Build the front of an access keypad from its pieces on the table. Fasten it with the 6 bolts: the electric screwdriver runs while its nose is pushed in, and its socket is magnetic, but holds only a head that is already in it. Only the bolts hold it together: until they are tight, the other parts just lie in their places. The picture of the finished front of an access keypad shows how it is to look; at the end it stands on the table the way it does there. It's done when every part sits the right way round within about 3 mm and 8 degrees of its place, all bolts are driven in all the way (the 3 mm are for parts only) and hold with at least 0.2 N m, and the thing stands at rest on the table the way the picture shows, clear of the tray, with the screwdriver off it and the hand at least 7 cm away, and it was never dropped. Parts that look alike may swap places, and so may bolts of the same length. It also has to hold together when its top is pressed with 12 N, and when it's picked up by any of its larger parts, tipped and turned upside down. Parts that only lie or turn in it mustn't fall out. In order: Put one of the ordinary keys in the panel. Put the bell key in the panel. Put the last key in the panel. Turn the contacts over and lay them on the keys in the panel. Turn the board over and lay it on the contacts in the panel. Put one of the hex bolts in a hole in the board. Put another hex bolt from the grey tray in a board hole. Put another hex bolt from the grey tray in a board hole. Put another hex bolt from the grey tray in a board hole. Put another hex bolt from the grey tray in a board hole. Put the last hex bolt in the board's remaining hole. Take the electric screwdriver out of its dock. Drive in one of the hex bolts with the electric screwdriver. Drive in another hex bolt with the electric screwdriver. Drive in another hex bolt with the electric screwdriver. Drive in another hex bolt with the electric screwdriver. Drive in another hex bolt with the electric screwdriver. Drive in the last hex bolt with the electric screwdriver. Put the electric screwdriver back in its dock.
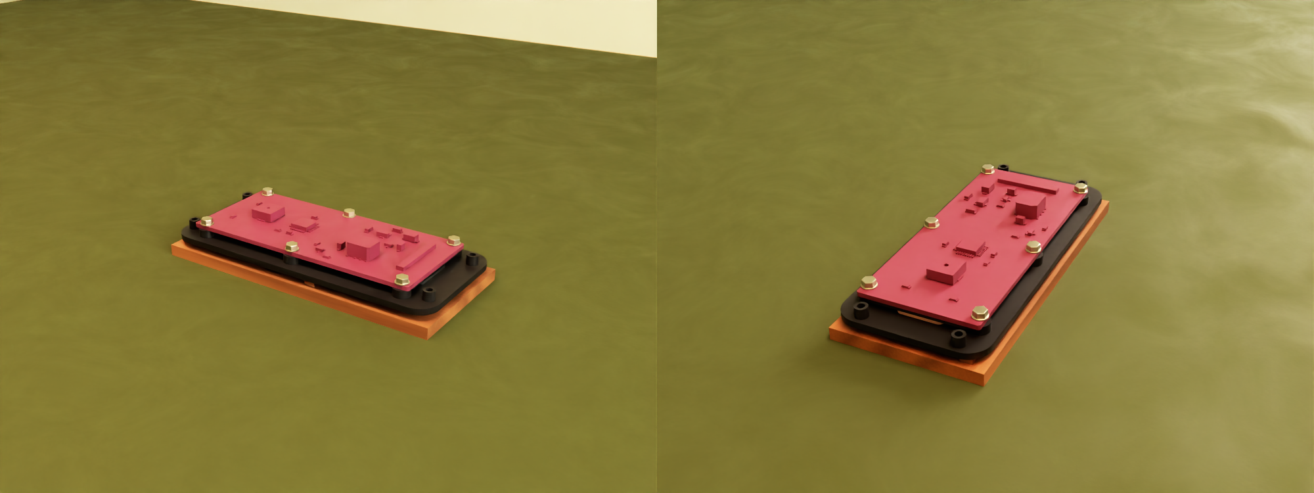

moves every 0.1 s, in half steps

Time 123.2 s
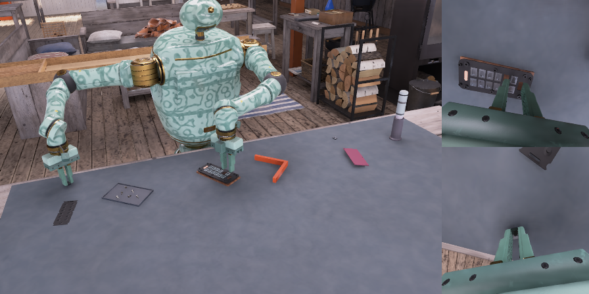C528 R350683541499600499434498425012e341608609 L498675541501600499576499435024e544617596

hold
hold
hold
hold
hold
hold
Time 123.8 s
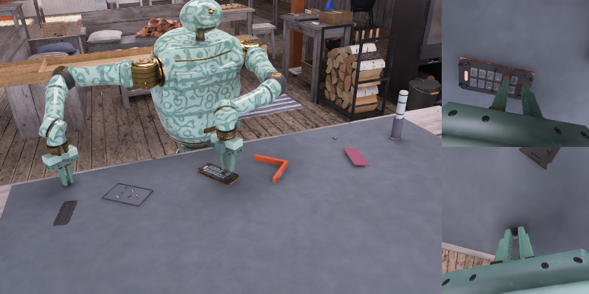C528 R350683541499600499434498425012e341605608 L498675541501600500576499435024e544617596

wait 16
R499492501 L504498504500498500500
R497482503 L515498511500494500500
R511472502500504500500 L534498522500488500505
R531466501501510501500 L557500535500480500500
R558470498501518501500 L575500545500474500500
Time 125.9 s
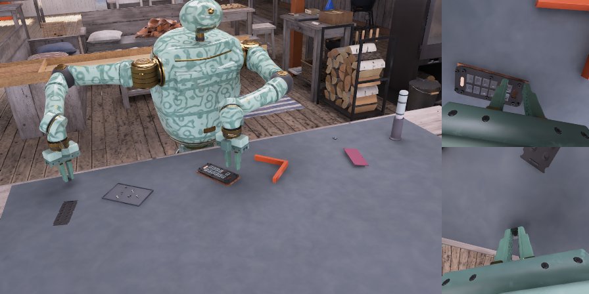C528 R353678541498600499431498427012e341603609 L505675545501600499581499442029e553617599

R585482495500526500500 L585498552500470500500
R600494496500530500500 L591498554501468501500
R605498497500532500500e502516459 L595496556501466501500
R606498498499532499500 L595496558501466501500
R606496501500532497500 L594494557501466499505
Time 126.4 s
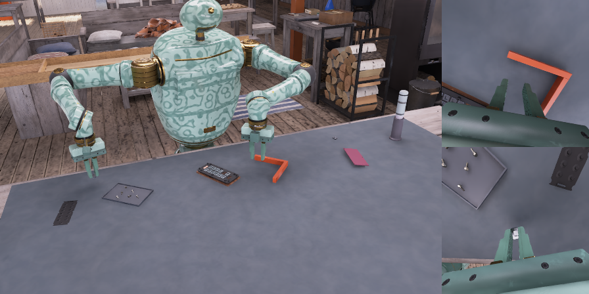C528 R378676540498600499414498448012e342605600 L529675560500600499595499468029e576614613

R606498504501532499500 L592496556501466499504
R606500498501532499500 L594494554503466500500
R606500496500532500500 L595494556501468501500
R607498494500532500500 L593496552500468500500
R609498495499534499500 L593498552501466499503
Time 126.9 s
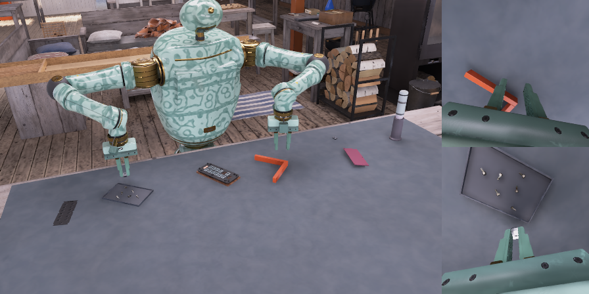C528 R407676540498600501403498475012e348606578 L553674575501600499600499498033e593611634

R605498497500532497500 L591500554503466500500
R605498497500532497500 L591500557500468500500
R603496499500534500500e573490410 L591500557500468500500
R603496499500534500500 L591500554501468499504
R604496494499532499500 L592496556501468499500
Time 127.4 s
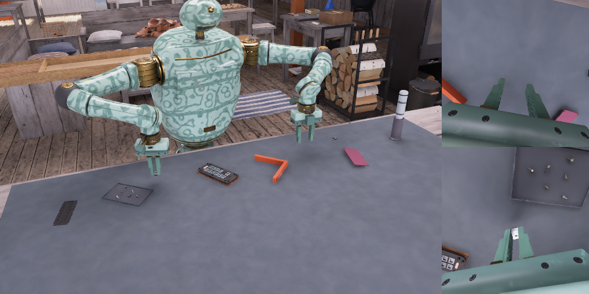C528 R436675539498600501400498506012e367605553 L577674590501600499596499528040e601609657

R606498496501532499500 L594494557500466500500
R609494495500532497500e597498437 L594492557500466500500
R606494498499532499500 L591494557500468500503
R606494498499532499500 L589496556501468499500
R605494500501532499500 L581500548501472499500
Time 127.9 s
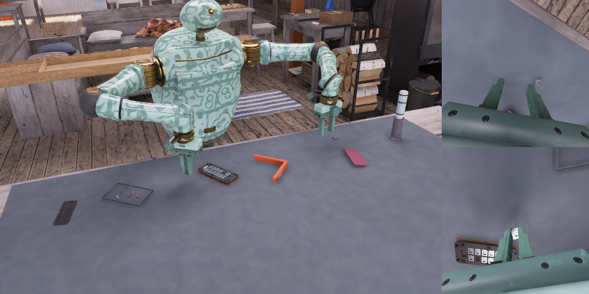C528 R465674539499600501406499534012e393605537 L602673605501600500583500555043e602608676

R603498499501532499500 L564510539500478500500
R605498497499532499500 L542520525500484500500
R606498496499534499500 L522524512
R593502495499530499500 L506518503501498499504
R573512496500522497500 L499508501
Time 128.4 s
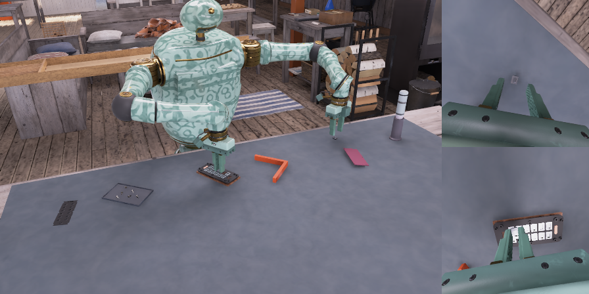C528 R492674538499600502420498560012e420609533 L612677611501600500576499565045e602609681

R547520499500514497500
R520522499499508499500 L499498501500500500497
R504518498
hold
hold
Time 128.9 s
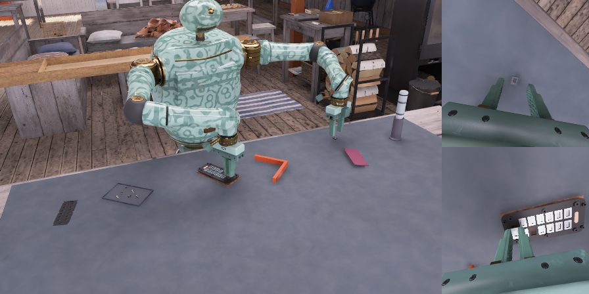C528 R499679538500600502425499566012e427612534 L611677611501600501576499565044e602609681

hold
hold
hold
hold
hold
hold
hold
L500500500
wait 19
R499502501
R499504501
R497504500
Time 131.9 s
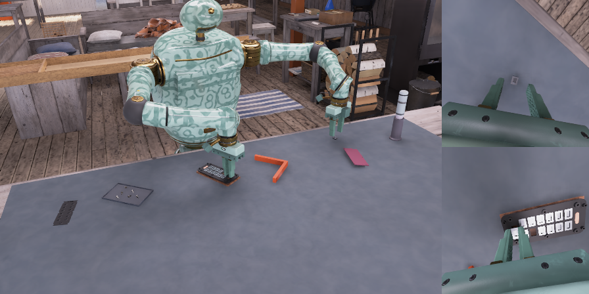C528 R499679538500600502425499566012e426612534 L611678611501600501576499565044e602609681

R499504501
hold
R499502501
hold
R499502501
hold
R499498501
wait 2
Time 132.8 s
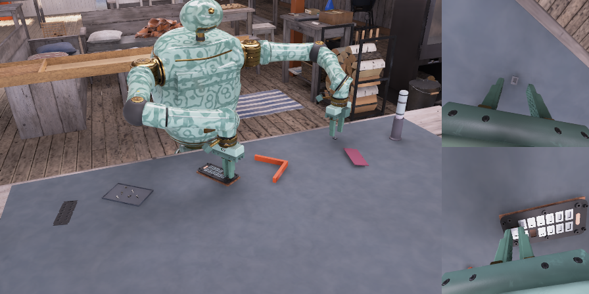C528 R499680538500600502425499566012e426613534 L611677611501600501576499565044e602609681

hold
R500500500
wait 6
R501500499
hold
hold
R499500501
hold
R499502501
hold
hold
R500500500
hold
hold
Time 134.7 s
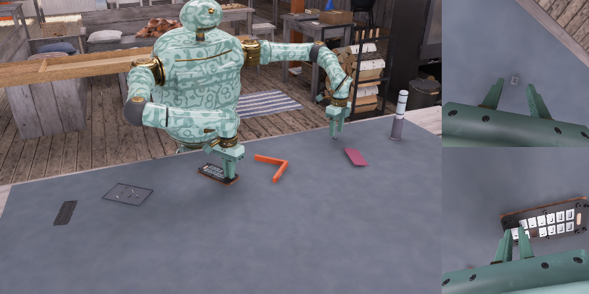C528 R499680538500600502425499566012e426613534 L611678611501600501576499565044e602609681

R499500501
hold
hold
hold
hold
Re501514501
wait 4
R500502497
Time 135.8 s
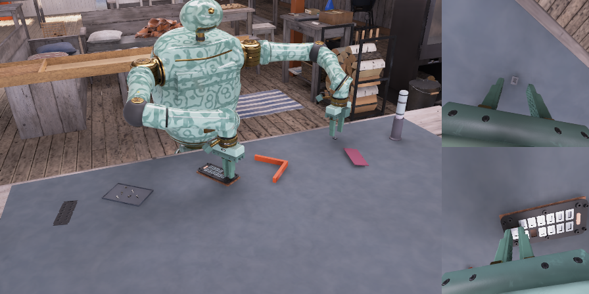C528 R499680538500600502425499566012e426614534 L611677611501600501576499565044e602609681

R501500499
R501500501
R500500503
R497502503
hold
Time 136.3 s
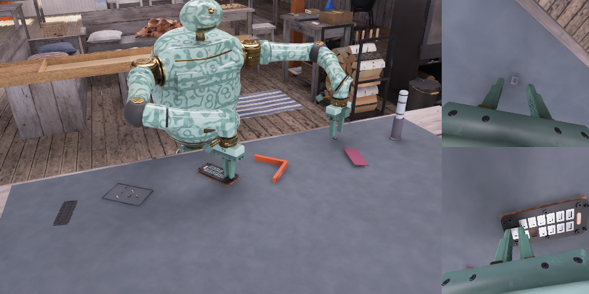C528 R499680538501600502425499566012e426614534 L611678611501600501576499565044e602609681

R497500500
R499500499
R500500497
hold
R500502500
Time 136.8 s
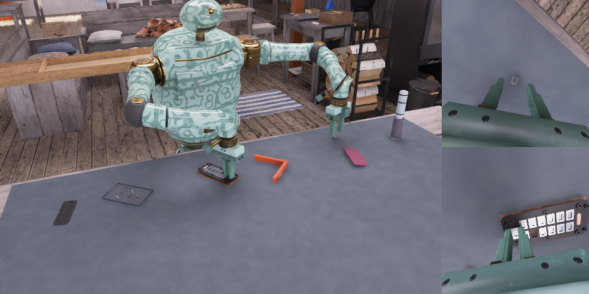C528 R499680538501600502425499566012e426614534 L611677611501600501576499565044e602609681

hold
hold
R499502501
hold
hold
Re500518503
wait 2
R499498501
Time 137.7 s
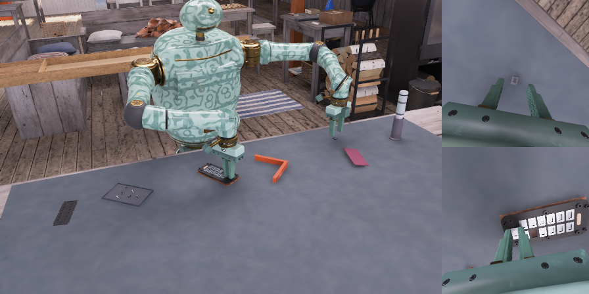C528 R499680538501600502424499566012e426616534 L611677611501600501576499565044e602609680

R499494501
R499490501
hold
hold
R500498500
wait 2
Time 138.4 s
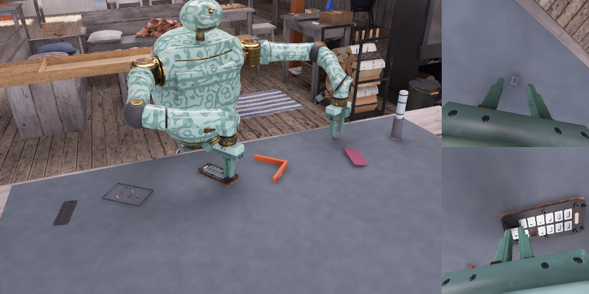C528 R499679538500600502425499566012e426615534 L611678611501600501576499565044e602609680

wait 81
R500502500
R499504499
hold
hold
R499500501
hold
hold
hold
hold
hold
hold
hold
hold
hold
hold
hold
hold
hold
hold
hold
hold
hold
hold
hold
hold
hold
hold
hold
hold
hold
hold
hold
hold
hold
hold
hold
hold
hold
hold
hold
hold
hold
hold
hold
hold
hold
hold
hold
hold
hold
hold
hold
hold
hold
hold
hold
hold
hold
hold
hold
hold
hold
hold
hold
R500500500
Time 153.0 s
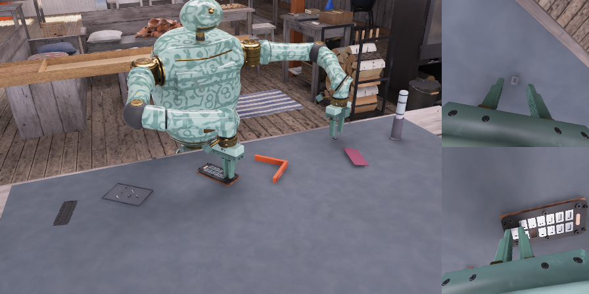C528 R499680538500600502425499566012e426616534 L611678611501600501576499565044e602609680

R500502503
R500502503
hold
R500502500
hold
R500502500
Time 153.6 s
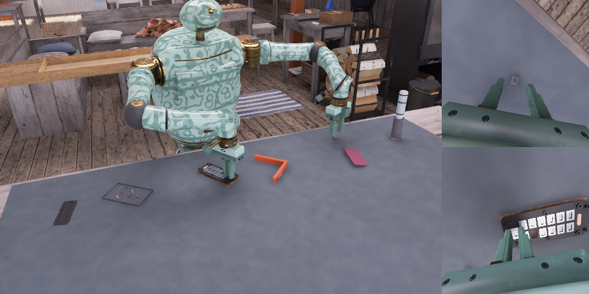C528 R499681538500600502425499566012e426616534 L611677611501600501576499565044e602609680

R499502501
hold
R499504501
R499498501
hold
R500500500
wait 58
R499500501500500500514
R499500501500500500506
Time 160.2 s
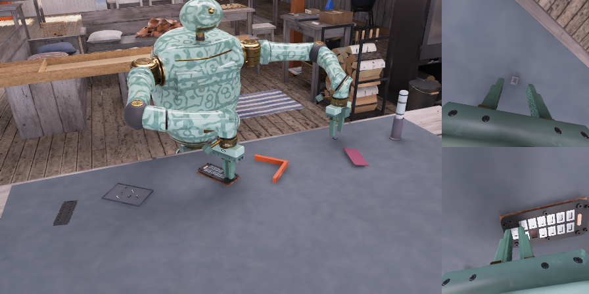C528 R499681538500600502425499566017e426616534 L611677611501600501576499565044e602609680

R499500501
hold
R500496500500500500503
R500488500
R500480500
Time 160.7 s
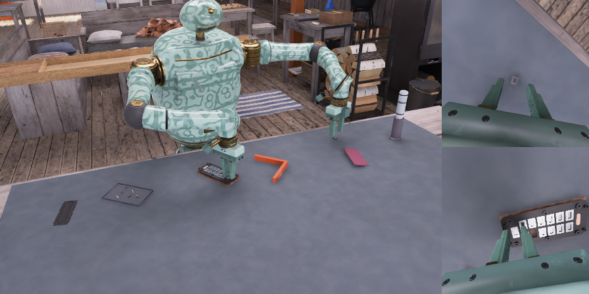C528 R499680538500600502425499566021e426616534 L611678611501600501576499565044e602609680

R499474501500500500503
R499476501
hold
R499496501
hold
hold
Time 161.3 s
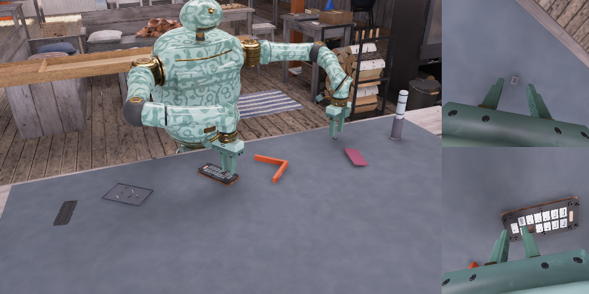C528 R498676538500600502425499566024e426613534 L611678611501600501576499565044e602609680

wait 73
L500500500500500500494
L500504500
L499508499500502500494
L499510499
L499508499500502500494
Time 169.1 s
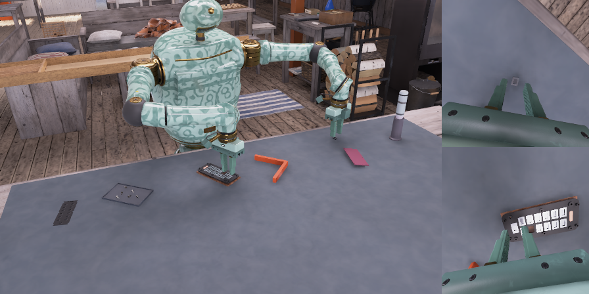C528 R498676538500600502425499566024e426613534 L612679611501600501576499564032e602610680

L499508499
L499510499
L499510501
L499508501
L500508503
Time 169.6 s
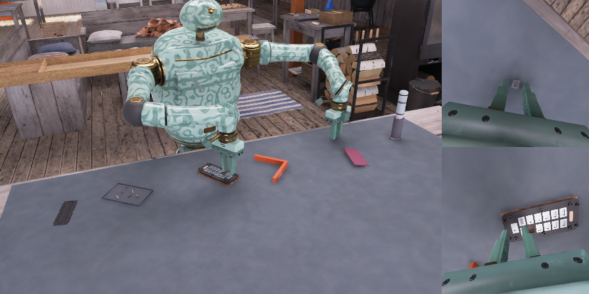C528 R499676538500600502425499566024e426613534 L611682611500600501577499564026e602611679

L500508500
L500506500
L500504500
hold
L499502501
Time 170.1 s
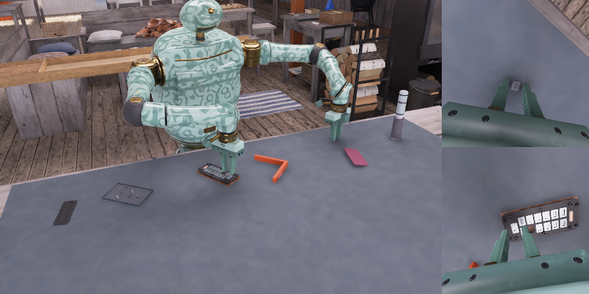C528 R498676538500600502425499566024e426613534 L611684611501600501577499564026e602611679

hold
L499502501500502500500
L499498501
L499498501500500500500
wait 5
L500494500
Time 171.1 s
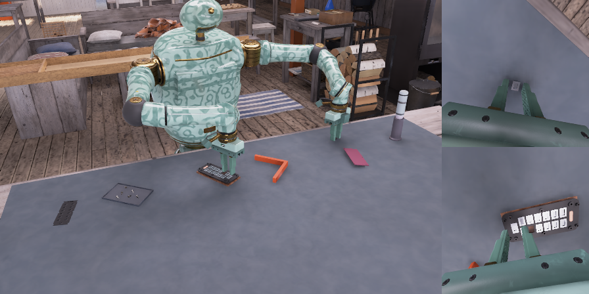C528 R498676538500600502425499566024e426613534 L611684611501600500577499564026e602611679

L500492500500500500495
hold
L499498501500500500495
hold
L499498501500500500495
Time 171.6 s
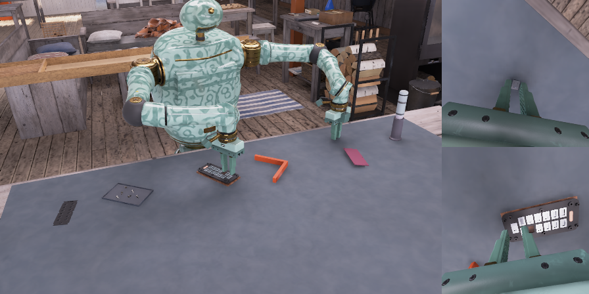C528 R498676538500600502425499566024e426613534 L611683611501600501577499564013e602611679

hold
L500500500500500500496
hold
L500498500500500500496
L499498501
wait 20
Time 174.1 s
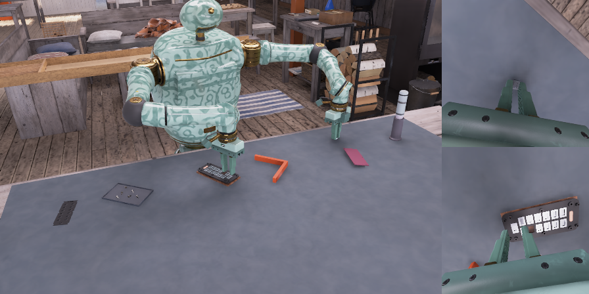C528 R498676538500600502425499566024e426613534 L611683611500600501577499564012e602611679

Le501484496
Le503472494
L500498500e501470493
Le501474493
Le501472490
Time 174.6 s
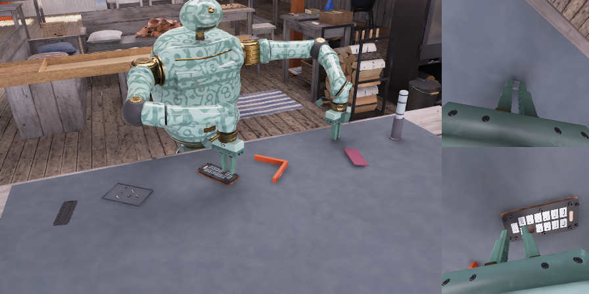C528 R498676538500600502425499566024e426613534 L611683611501600501577499564012e602605678

Le501474490
Le500476492
hold
hold
hold
hold
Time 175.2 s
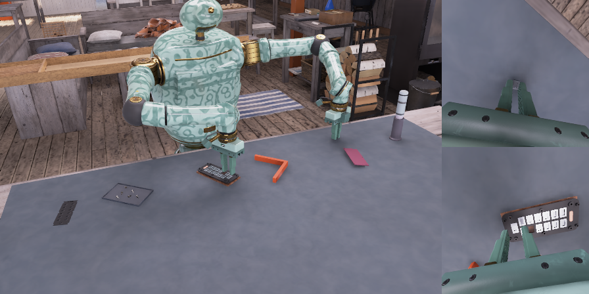C528 R499676538500600502425499566024e426613534 L612683611501600501577499564012e602601676

hold
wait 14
R494498500 L500494500
R484498497500498500500 L500484500
R467496492500494500503 L493472496500502500500
R443496486500490500500 L475466489500508500500
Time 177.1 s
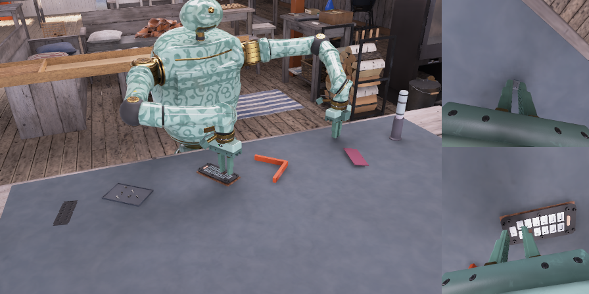C528 R495675537500600502423499564026e422613534 L611680610501600501577499563012e602600676

R423496482500488500506 L453468477500516500500
R408496477500484500500 L430482464500524500500
R402498474500484500503 L414494455500528500500
R401498473500484500500 L407500451500530500500
R404496473500482500504 L407500448499532501500
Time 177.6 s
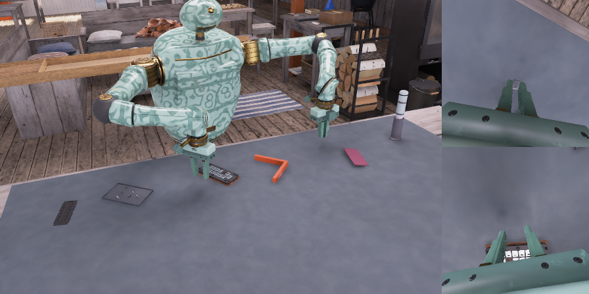C528 R472675530500600501415500553035e399610536 L593676600501600501589499545012e602598667

R402494474501482501500 L407498448499532501500
R399496474501484501503 L407494448499532501500
R397498475499484501500 L407494451500532500500
R398500473499484501504 L407494451499530501500e476488419
R402500471500484500500 L409496451499530501500
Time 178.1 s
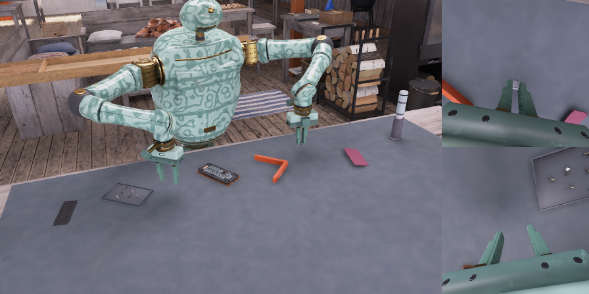C528 R445674523500600501408500539046e377608546 L569675586501600500598499518012e598595646

R403498470501482501503 L409498451499532501500
R402494474500482500500 L407500451500532500500
R401492476499484501504 L407500451500532500500
R404494476499484501500 L408498450499530501500
R404494476500484500503 L409496451499530501500
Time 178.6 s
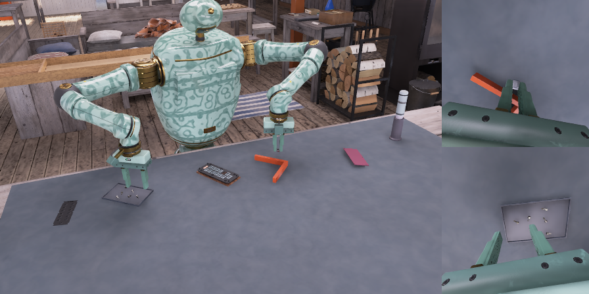C528 R419673515500600501403499524053e362607558 L545675572501600500599499489012e586596624

R402496474500484500500 L409494451499530501500
R402496474499484501504 L409494451499532501500
R399494474499482501500 L408496450499532501500
R399492474500482500503 L407496448497530500500
R399494474501484501500 L405496453497530500500
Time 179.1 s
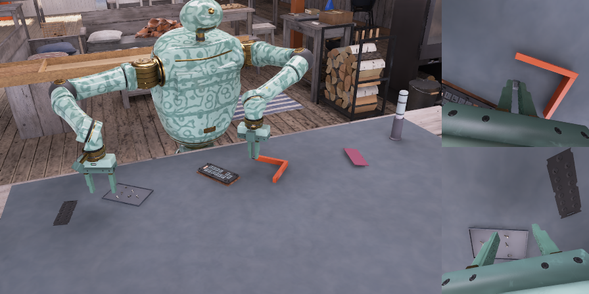C528 R392672508500600501400500508063e354606568 L520674558500600500592500461012e568598606

R401496476500484503503 L407496454497532500500
R401496476499482501500 L408498453500532500500
R410500478499484501500 L415500457500528500500
R427510480499488501500 L434506463497522500500
R451518483499492501500 L455516473497516500500
